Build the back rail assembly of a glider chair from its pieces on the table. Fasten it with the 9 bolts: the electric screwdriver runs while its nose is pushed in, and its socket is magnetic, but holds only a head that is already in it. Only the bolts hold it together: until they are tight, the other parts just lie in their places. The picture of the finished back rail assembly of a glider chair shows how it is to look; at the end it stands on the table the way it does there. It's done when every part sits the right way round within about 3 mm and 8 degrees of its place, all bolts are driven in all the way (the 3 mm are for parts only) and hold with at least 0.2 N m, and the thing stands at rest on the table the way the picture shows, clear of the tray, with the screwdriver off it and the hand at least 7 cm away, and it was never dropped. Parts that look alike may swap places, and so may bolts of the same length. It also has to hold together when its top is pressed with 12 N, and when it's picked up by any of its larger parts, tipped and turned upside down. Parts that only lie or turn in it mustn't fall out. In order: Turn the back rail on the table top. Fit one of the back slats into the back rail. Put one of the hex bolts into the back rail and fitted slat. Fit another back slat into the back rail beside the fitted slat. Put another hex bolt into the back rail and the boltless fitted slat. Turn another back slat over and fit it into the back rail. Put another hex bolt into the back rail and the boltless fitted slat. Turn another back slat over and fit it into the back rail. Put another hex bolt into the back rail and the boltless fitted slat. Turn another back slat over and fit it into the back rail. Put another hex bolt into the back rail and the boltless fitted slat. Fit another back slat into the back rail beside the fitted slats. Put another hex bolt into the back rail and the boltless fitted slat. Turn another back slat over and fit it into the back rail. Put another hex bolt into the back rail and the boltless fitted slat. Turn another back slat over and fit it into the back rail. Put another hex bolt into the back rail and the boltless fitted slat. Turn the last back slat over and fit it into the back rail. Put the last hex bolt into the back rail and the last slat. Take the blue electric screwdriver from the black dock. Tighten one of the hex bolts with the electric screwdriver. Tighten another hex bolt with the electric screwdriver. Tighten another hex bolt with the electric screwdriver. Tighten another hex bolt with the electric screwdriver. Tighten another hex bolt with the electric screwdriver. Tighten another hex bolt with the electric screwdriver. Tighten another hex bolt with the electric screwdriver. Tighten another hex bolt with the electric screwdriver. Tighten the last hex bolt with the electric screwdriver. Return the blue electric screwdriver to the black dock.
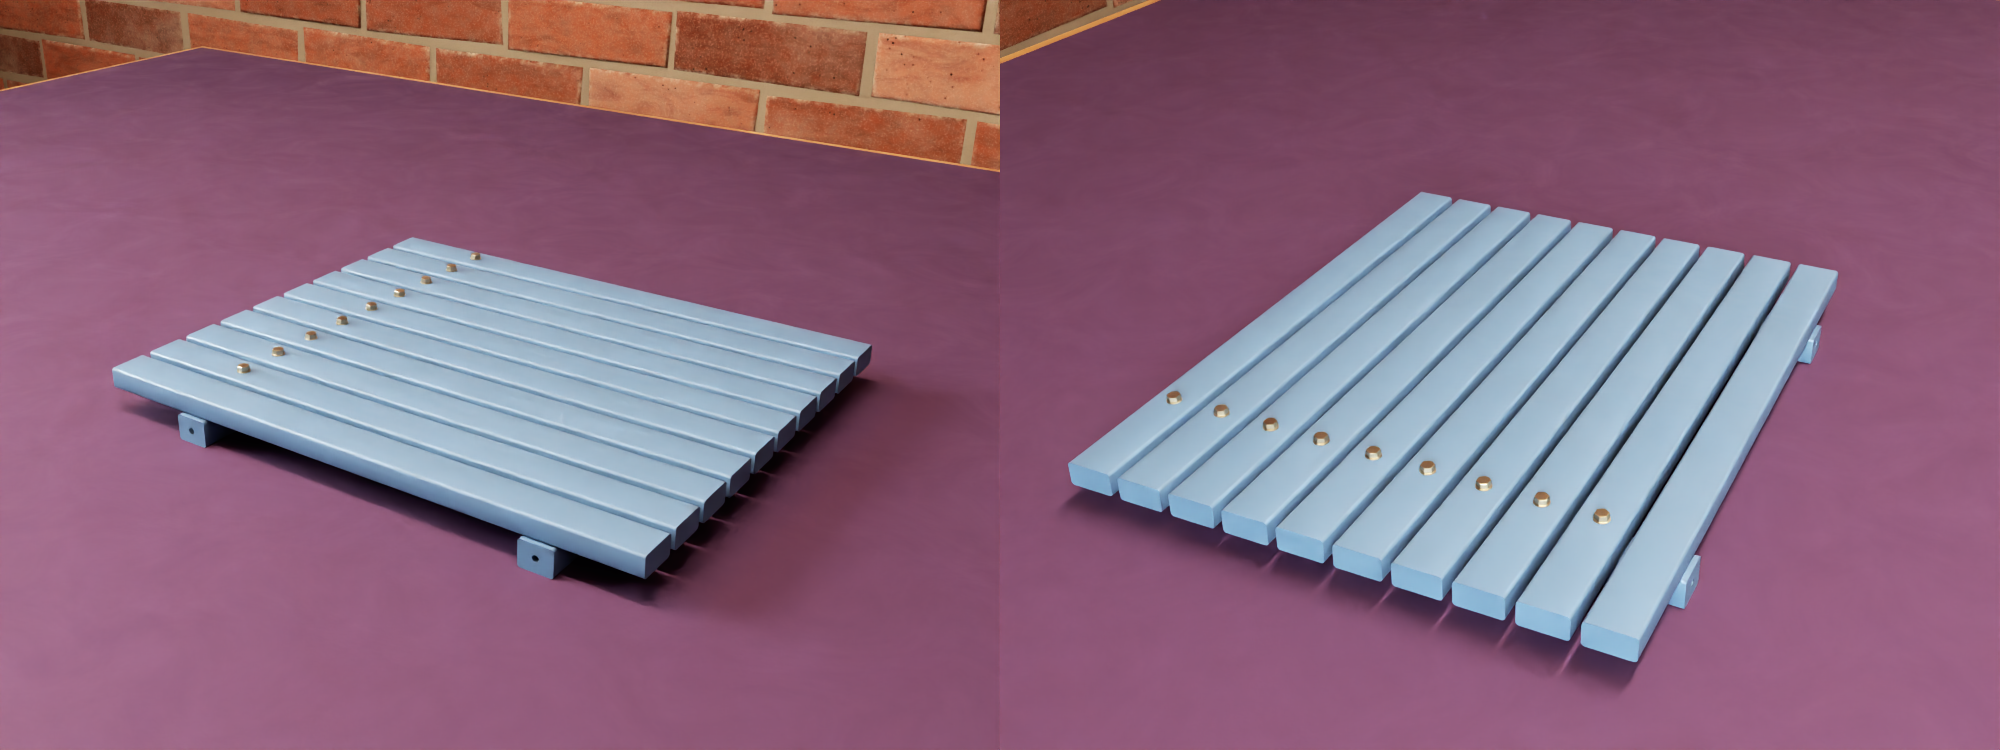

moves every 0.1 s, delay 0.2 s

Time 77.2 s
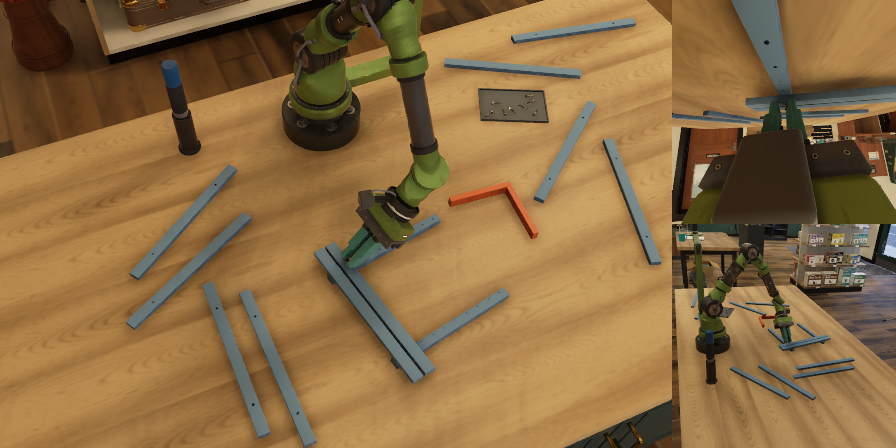C555 R502781429440573468555509417012e516673485

hold
hold
hold
hold
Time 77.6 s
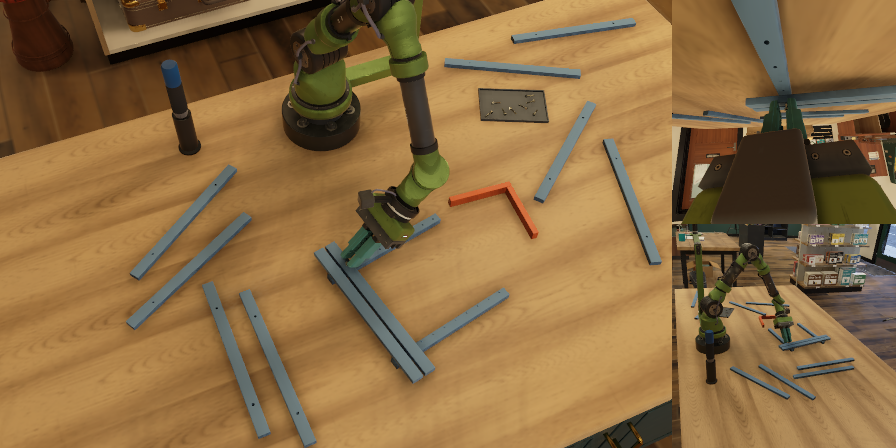C555 R502781429440573468555509417012e516673485

hold
hold
hold
hold
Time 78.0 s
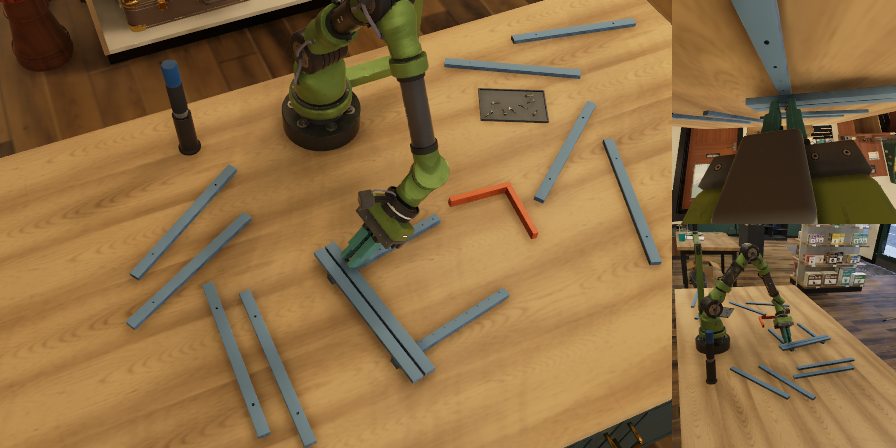C555 R502781429440573468555509417012e516673485

hold
hold
hold
hold
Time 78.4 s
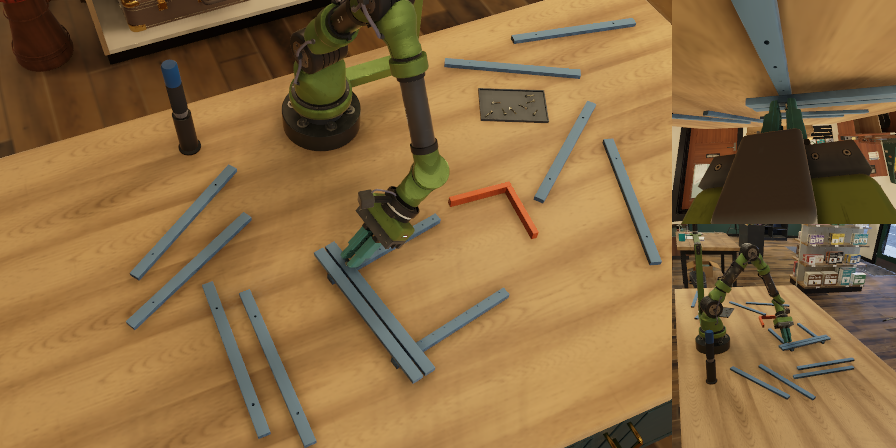C555 R502781429440573468555509417012e516673485

hold
hold
hold
hold
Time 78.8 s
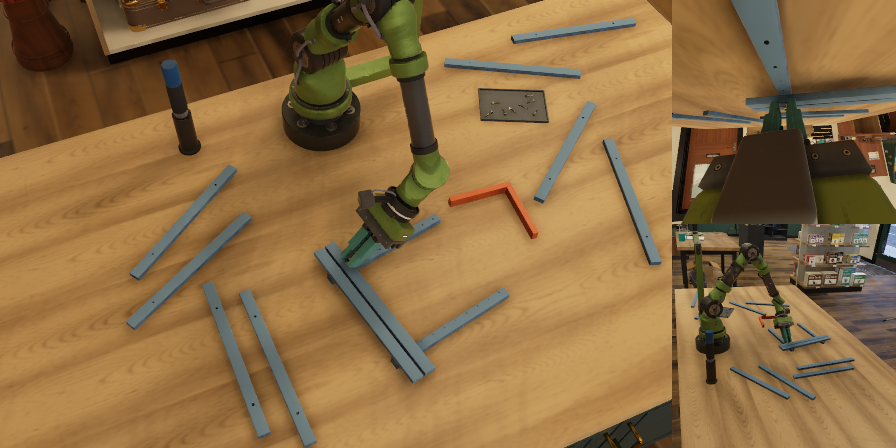C555 R502781429440573468555509417012e516673485

hold
hold
hold
hold
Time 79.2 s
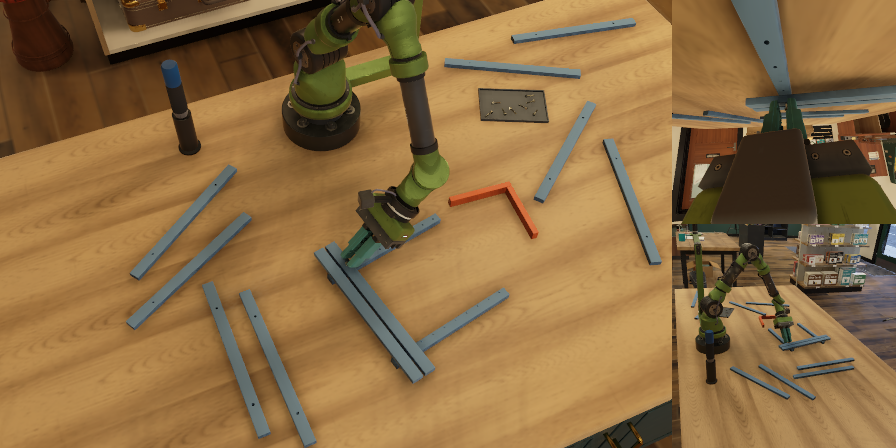C555 R502781429440573468555509417012e516673485

hold
hold
hold
hold
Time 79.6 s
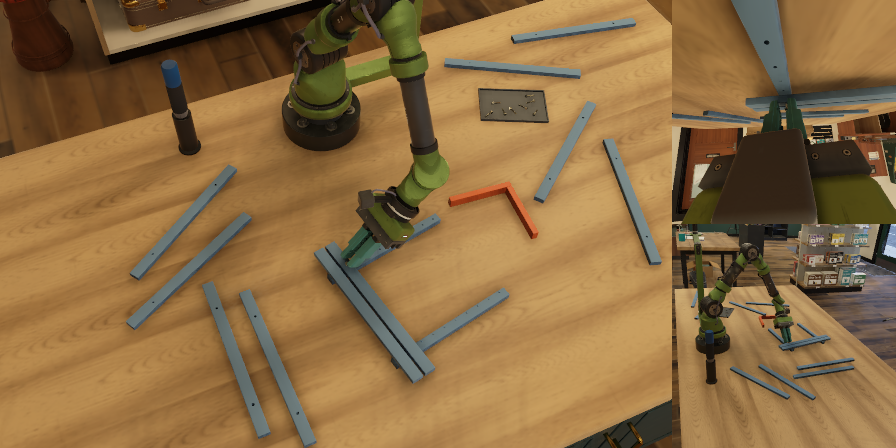C555 R502781429440573468555509417012e516673485

hold
hold
hold
hold
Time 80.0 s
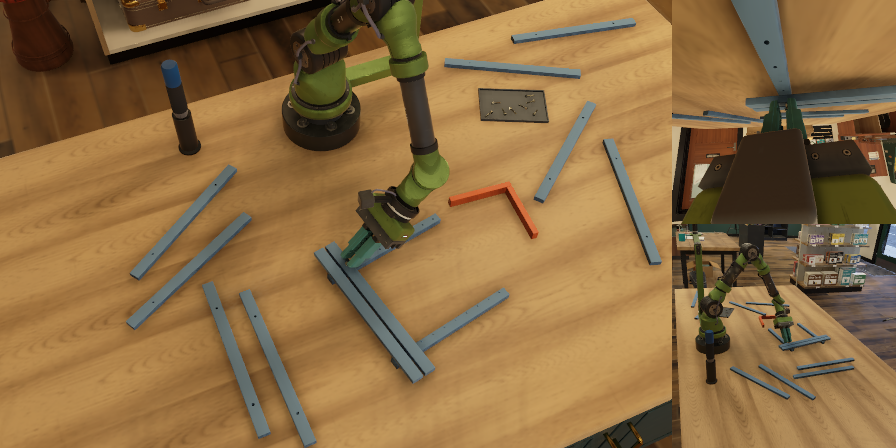C555 R502781429440573468555509417012e516673485

hold
hold
hold
hold
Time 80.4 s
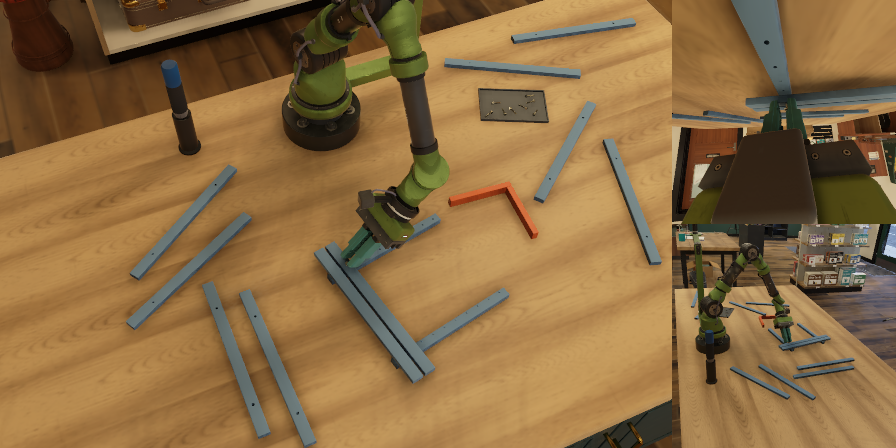C555 R502781429440573468555509417012e516673485

hold
hold
hold
hold
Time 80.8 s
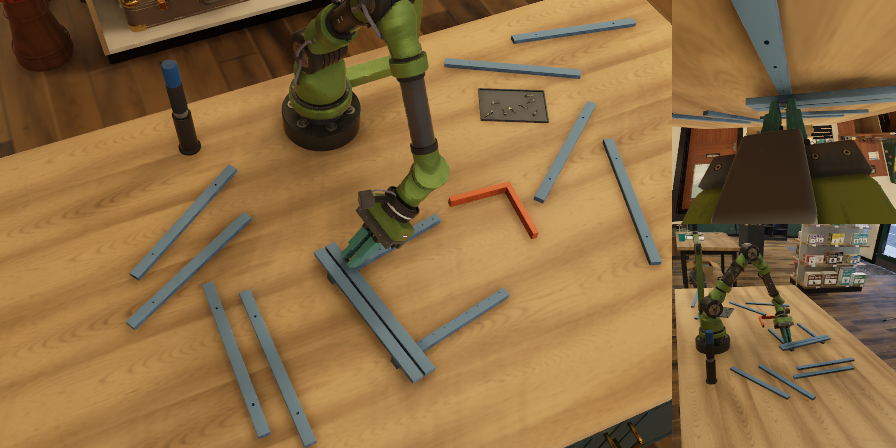C555 R502781429440573468555509417012e516673485

hold
hold
hold
hold
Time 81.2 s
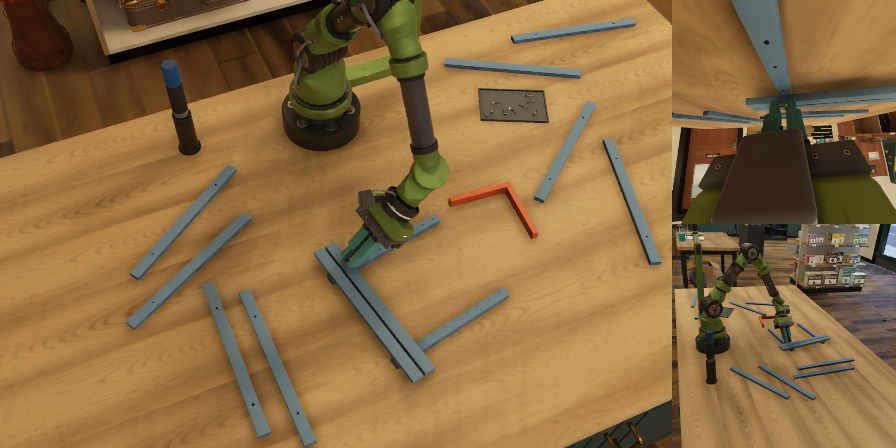C555 R502781429440573468555509417012e516673485

hold
hold
hold
hold
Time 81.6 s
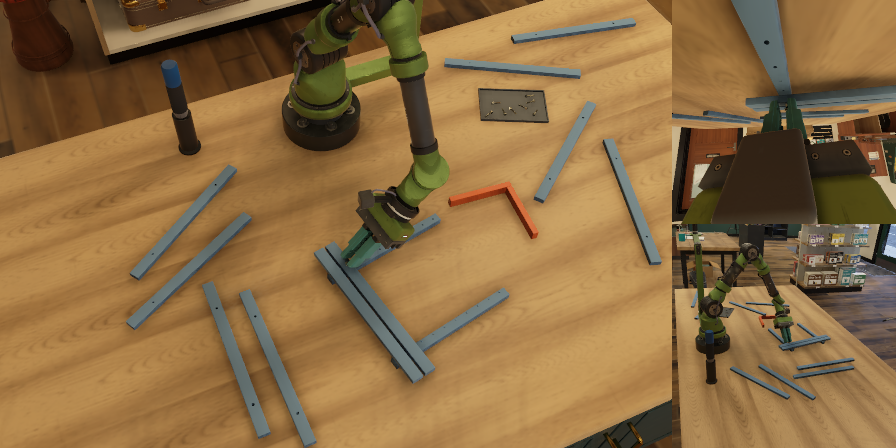C555 R502781429440573468555509417012e516673485

hold
hold
hold
hold
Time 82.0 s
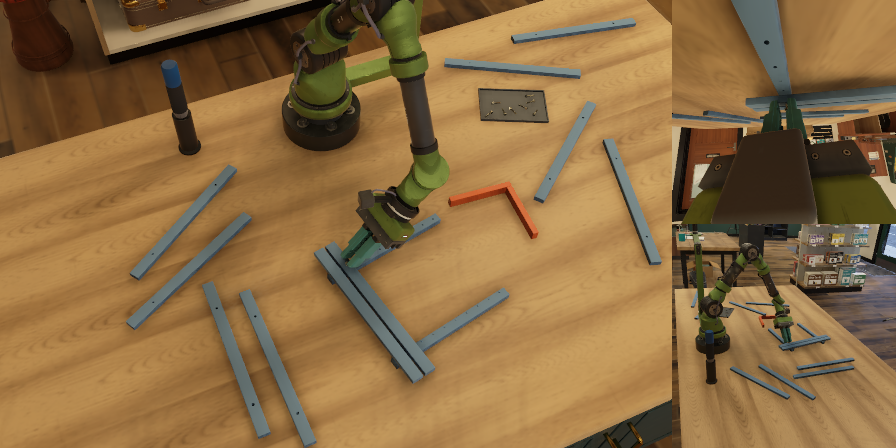C555 R502781429440573468555509417012e516673485

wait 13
R500499500
R500495500
R498491500501502500526
R493488500501506499500
R486486500501511497500
R478486500502517496500
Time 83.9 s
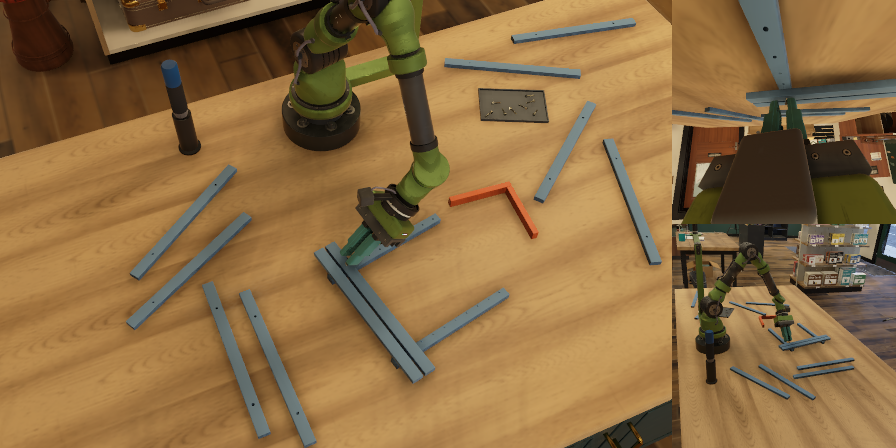C555 R500777429439574471551509415012e514672486

R470488499502523494500
R465492498502528492500
R463495498501531492500
R463497498500531492500
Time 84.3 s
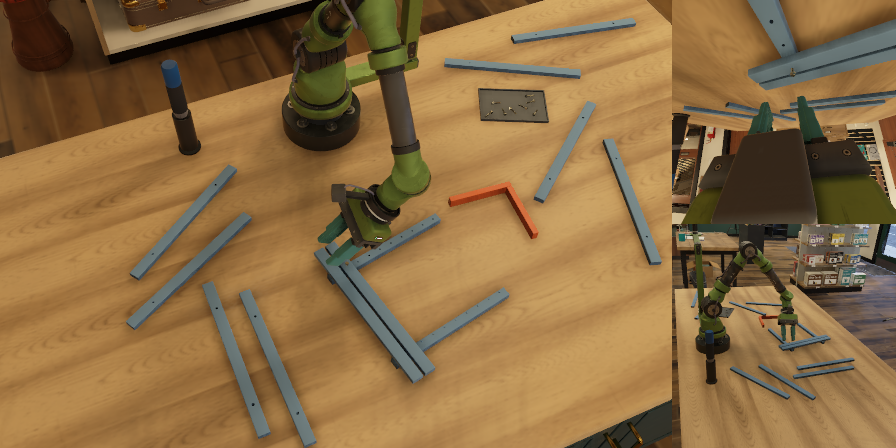C555 R488772429440580494521508403038e506670484

R463498498499531492500
R462497498498531492500
R461498498497531492500
R462499498496531492500
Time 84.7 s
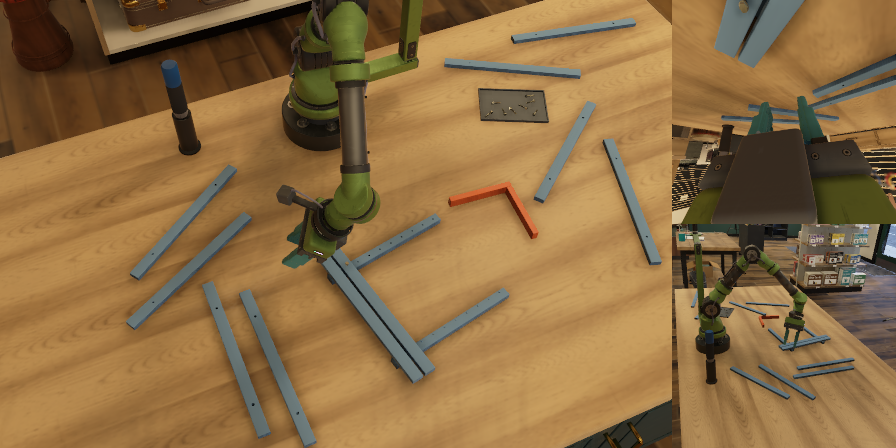C555 R471771428454587519474508404038e496673478

R462500499494531493500
R461500499494531494500
R461500499493532495500
R462500499492532496500
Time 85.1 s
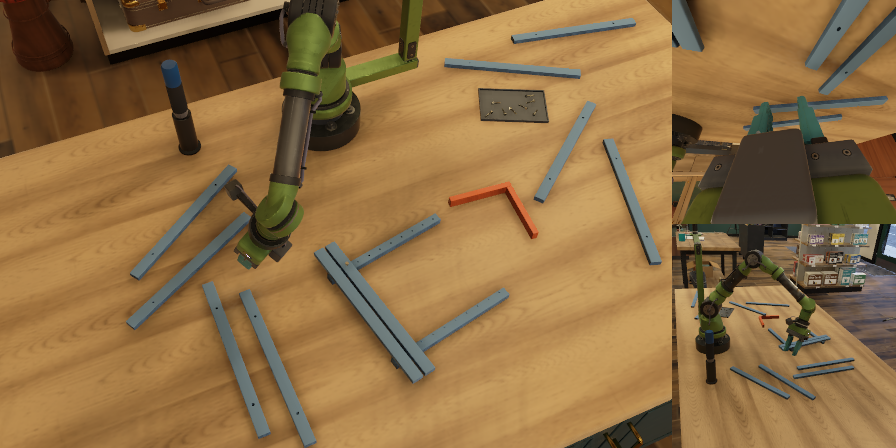C555 R454771427477593529432506427038e485675474

R461500499492532497500
R460501499492531497500
R460501499491531499500
R461501498491532500500
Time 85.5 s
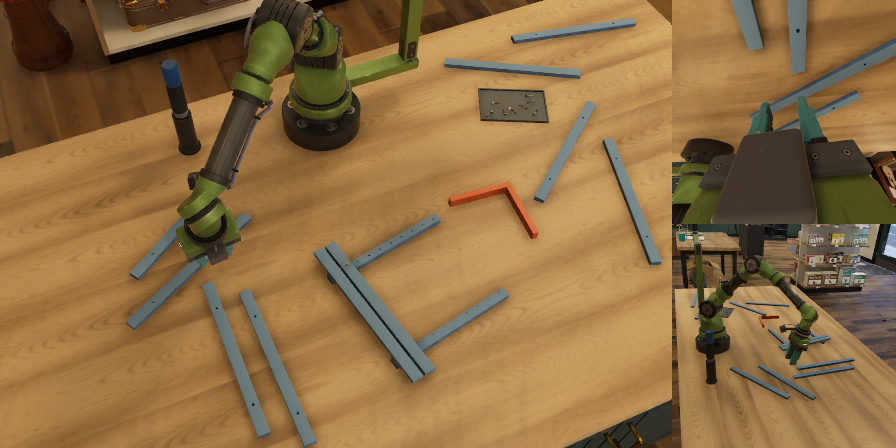C555 R436771427496597524406504467038e474679472

R461501498491532501500
R461503498491532502500
R462505499492531503500
R467508499493528504500
